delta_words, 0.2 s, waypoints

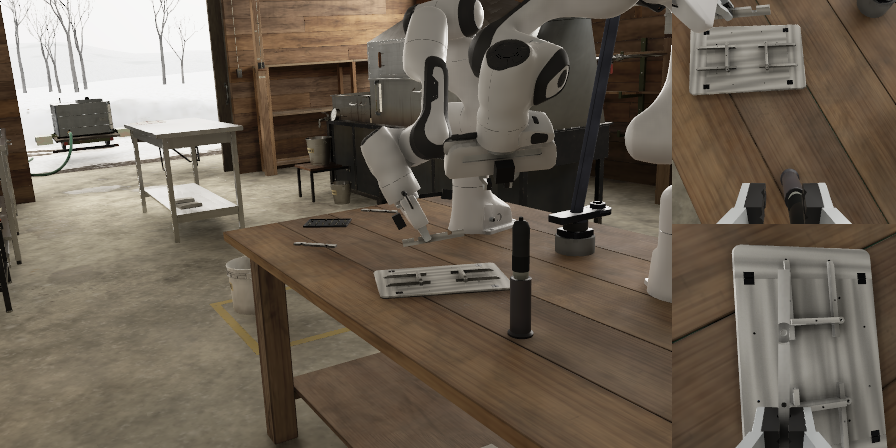R 195 422 1528, 42 89 -16, -4 -16 -99, 6. L 295 239 1217, 7 85 52, 100 -5 -4, 24. Camera 523, -2 24 97, 100 6 0

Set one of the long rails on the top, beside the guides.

R right 6 down 31 away 15 tipaway 9 ccw 2 tipleft 6 close 6 L right 13 down 6 near 47 tipnear 4 ccw 15 tipright 9
